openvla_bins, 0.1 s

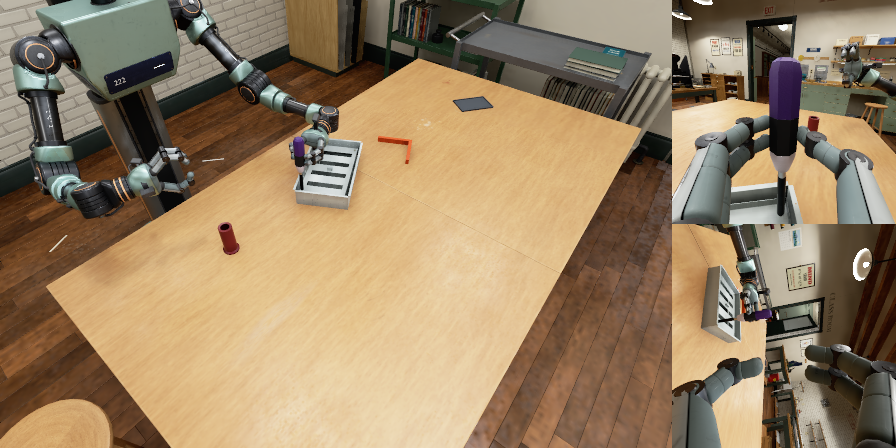R -366 -147 978, 87 -39 31, 2 -59 -81, 40, tips 0 -29 129, 12 28 131, -12 28 131. L -107 -203 1176, -35 67 -66, -94 -26 24, 24, tips 0 20 146, 12 -21 146, -12 -21 146. Base. Camera 877, -1 -69 -72

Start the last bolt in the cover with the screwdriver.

128 128 128 128 128 128 82 128 128 128 128 128 128 128 128 128 128 128 128 128 128 128 19 128 128 128 128 128 128 128 128 128 128 128 128
